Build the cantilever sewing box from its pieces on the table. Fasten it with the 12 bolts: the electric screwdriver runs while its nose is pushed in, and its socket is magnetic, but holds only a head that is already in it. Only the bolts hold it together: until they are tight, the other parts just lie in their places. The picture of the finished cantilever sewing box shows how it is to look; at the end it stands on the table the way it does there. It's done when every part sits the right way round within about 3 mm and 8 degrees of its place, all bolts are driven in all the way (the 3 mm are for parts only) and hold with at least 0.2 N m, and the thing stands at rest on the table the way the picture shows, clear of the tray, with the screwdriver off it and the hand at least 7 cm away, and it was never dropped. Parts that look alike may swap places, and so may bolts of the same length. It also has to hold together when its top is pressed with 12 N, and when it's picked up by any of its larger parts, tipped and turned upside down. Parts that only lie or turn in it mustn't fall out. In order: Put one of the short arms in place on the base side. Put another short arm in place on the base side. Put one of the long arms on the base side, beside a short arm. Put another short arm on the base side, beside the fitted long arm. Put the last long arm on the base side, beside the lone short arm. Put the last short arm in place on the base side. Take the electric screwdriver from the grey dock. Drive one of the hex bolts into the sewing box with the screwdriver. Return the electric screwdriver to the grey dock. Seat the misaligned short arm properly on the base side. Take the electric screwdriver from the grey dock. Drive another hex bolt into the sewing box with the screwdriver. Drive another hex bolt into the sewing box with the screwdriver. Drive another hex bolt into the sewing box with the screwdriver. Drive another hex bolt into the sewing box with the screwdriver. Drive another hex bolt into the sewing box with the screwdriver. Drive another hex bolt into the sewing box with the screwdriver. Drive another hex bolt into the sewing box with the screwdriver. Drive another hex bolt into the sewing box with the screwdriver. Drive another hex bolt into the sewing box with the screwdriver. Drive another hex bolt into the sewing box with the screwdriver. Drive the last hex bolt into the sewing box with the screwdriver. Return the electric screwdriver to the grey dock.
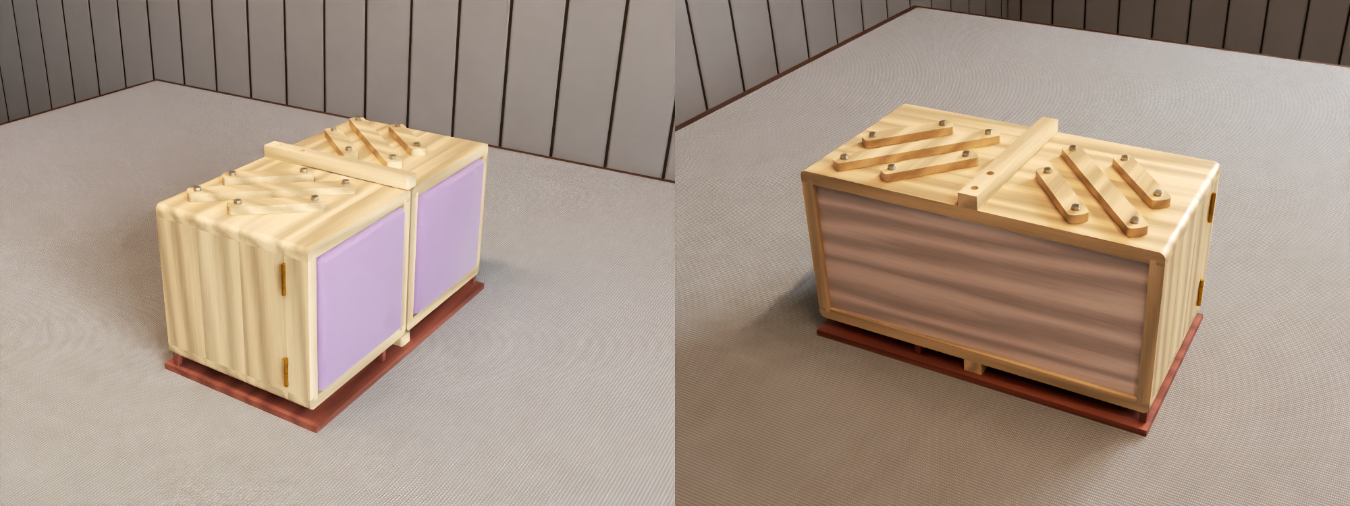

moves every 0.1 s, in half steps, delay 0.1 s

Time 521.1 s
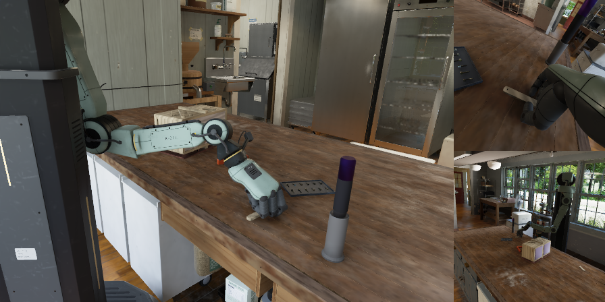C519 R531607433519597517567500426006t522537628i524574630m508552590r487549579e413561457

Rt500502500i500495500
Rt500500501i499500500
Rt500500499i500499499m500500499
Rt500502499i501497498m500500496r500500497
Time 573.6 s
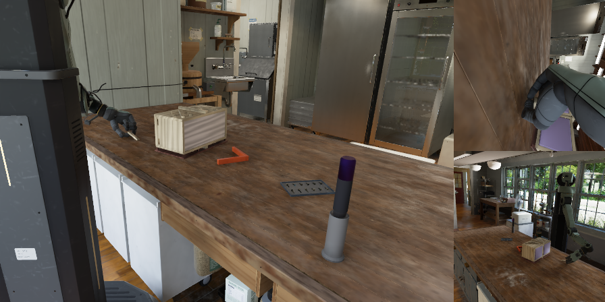C519 R387604601559569457559500581000t523543627i525564629m508553580r487550571e365547518

hold
Rt500501500i500498500
Rt500502500
hold
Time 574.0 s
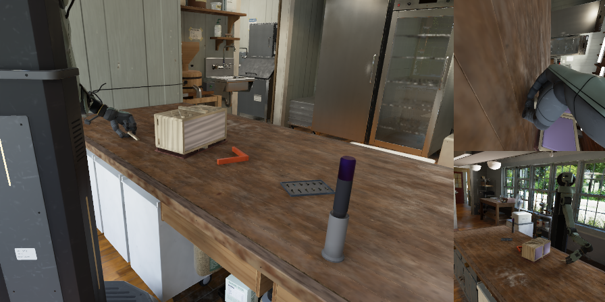C519 R387604601558570458559499581000t522544627i525563629m508553580r487550571e365548518

Rt500501500i500501500
Rt500494502i499509501m500500503r500499503
Rt500485502i498517501m500500506r500499506
Rt500483501i497521500m500500505r500498508
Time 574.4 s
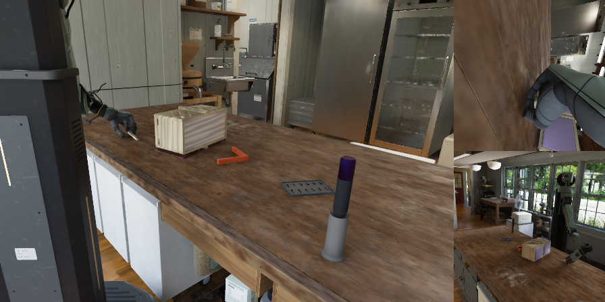C519 R387604601558570458559499581000t522544628i525565630m508553581r487550572e365548518

Rt500487501i498516500m499500507
hold
Rt500497499m500500503
Rt500499499
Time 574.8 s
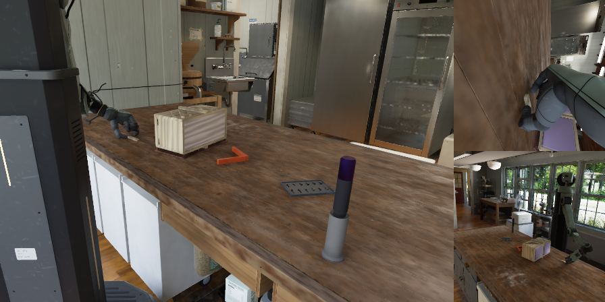C519 R387604601558570458559499581023t522527630i522586630m508552589r487548579e365548518

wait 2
R497500501
hold
R499500502
R499502502
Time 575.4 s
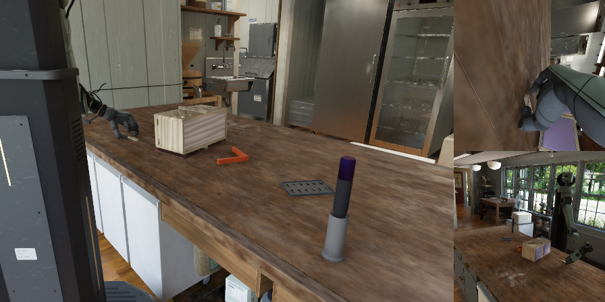C519 R387604601558570458559499581025t522526629i522587630m508552590r487548579e365547518

R498502503
R496500502
R495498504
R494496506
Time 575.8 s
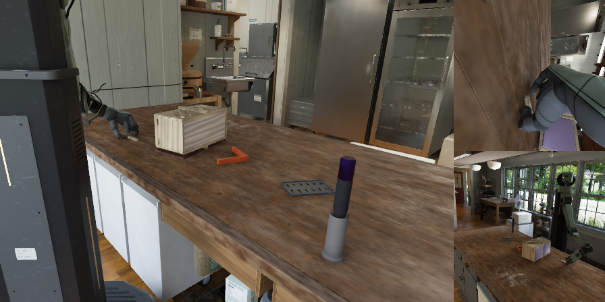C519 R387605602558570458559499581025t522526629i522587630m508552590r487548579e365547519

R490490508
R489480510t500503499i500497499m500500499r500500499
R494470506502500501500t500507498i501493498m500500496r500500497
R508462495505500508500t501513497i502487496r500500496
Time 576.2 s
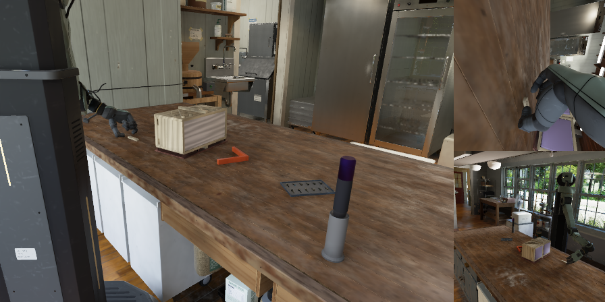C519 R385602604558570458559499581024t522526628i522586630m508552589r487548579e364545521

R518460486509502513500t502518495i503483494m500500496r500500496
R523474482514504518500t501516495i502486495m500500496r500500497
R524492480517504525500t501511497m500500496r500500497
R528498478521502527500t499488504i498511506m500500503r500500505
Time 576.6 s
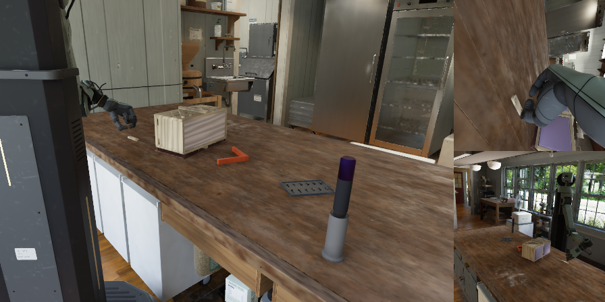C519 R387595602550578463560499580000t524544624i525569624m508552584r487548574e368551514

R528498478521502527500t498485506m500502505
R528498478521504527500
R527498479521504527500i499504501m500500504
R528500478521504527500
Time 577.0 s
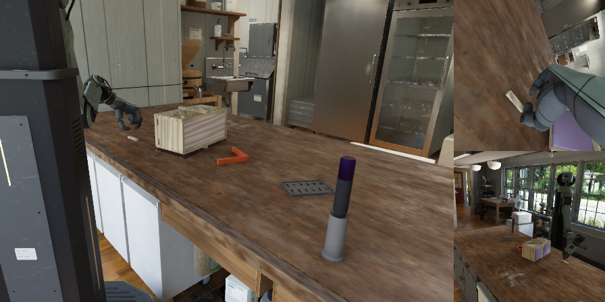C519 R392595597531592476562499579013t522534628i523579630m508554587r487548579e376558502

R528500478521504527500
R527500479521502527500
R527500479524502526500
R525500478524504526500
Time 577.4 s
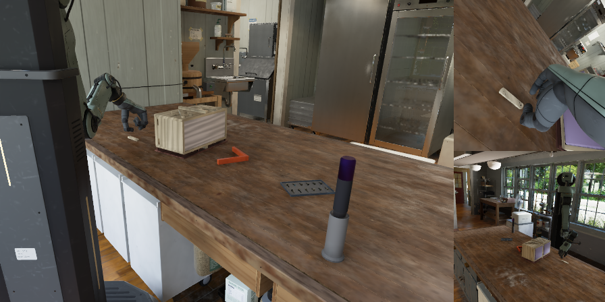C519 R397595593510599492563500577014t522533629i523580630m508553590r487548579e382562489

R526500476522504525500
R525502478522504525500
R524504480520504524500
R518502486514502516500
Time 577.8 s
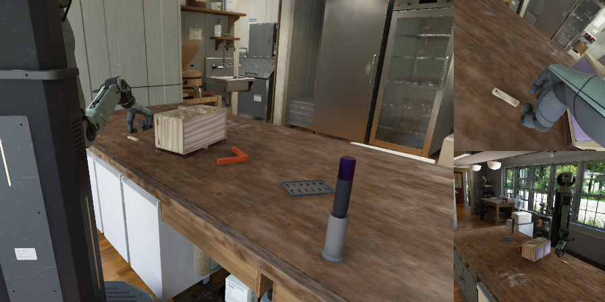C519 R402595589490599509565500576014t522533629i523580630m508553590r487548579e385565476

R510500492509500508500
R504502498
R501502498502502501500
hold
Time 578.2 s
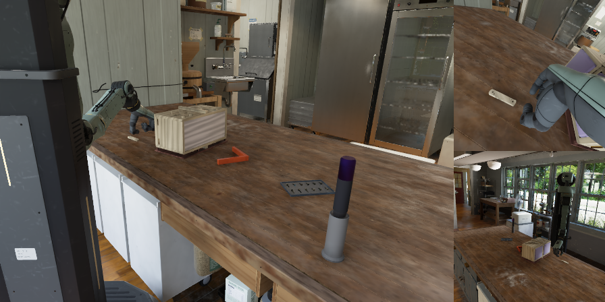C519 R404596587481597517566500575014t522533629i523580630m508553590r487548579e385566470

R500500500500500500500
hold
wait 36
R500498500
R505490503496500495500
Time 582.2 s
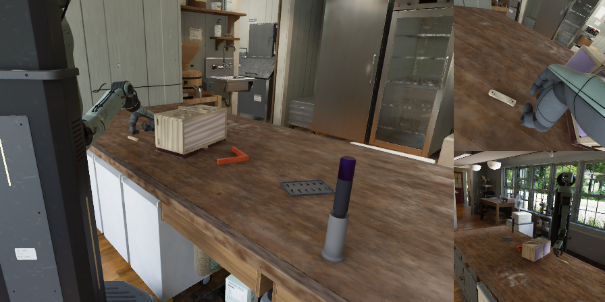C519 R404596587481597517566500575014t522533629i523580630m508553590r487548579e385566470

R509478508493500489500
R511476516488500481500
R514478523485500474500
R517484525483502471500
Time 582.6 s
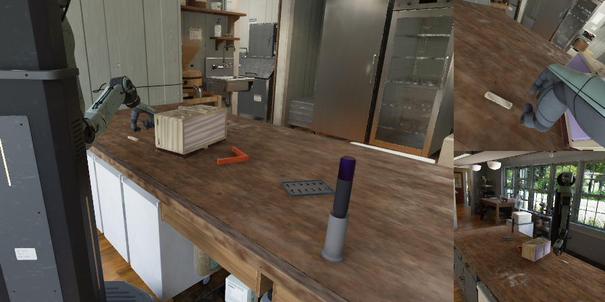C519 R407592589490599512566498575014t522533629i523580630m508553590r487548579e386565476

R517494525484502469500
R517498525484502469500
R519498526483502471500
R519500526483502471500
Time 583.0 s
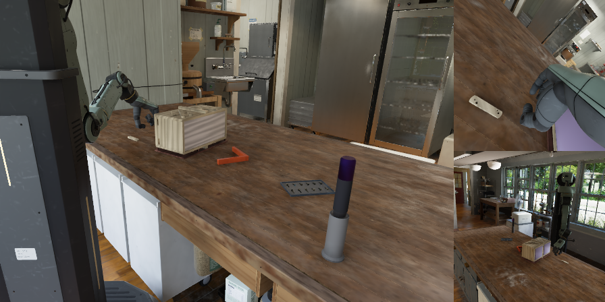C519 R412590594513599500566492575014t522533629i523580630m508553590r487548579e385563487

R517502525484504469500
R517510525484504469500
R516522524483504471500
R515532521487504475500
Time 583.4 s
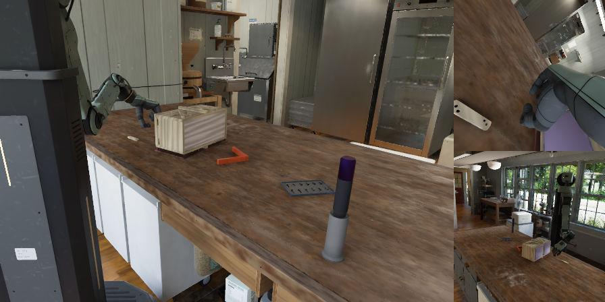C519 R417591599535593487565486574014t522533629i523580630m508553590r487548579e383560497

R513536517491502480500
R508526510494502487500
hold
R500500500
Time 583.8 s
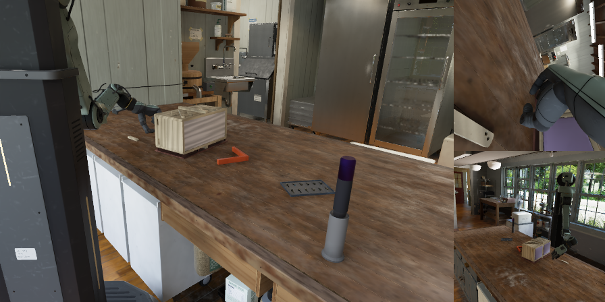C519 R420597602548585478565483574014t522533629i523580630m508553590r487548579e381557504

hold
hold
hold
hold
hold
